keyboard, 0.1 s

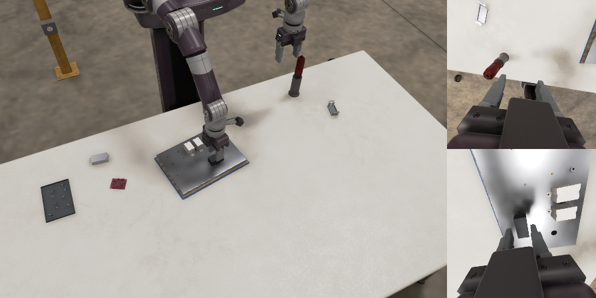R -10 1125 845, 1 100 -1, -55 1 83, 38. L 254 945 1167, 0 100 0, -91 1 -41, 64. Base. Camera 1193, 1 79 61, 100 -2 0

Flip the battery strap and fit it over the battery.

R> r5 L> r6
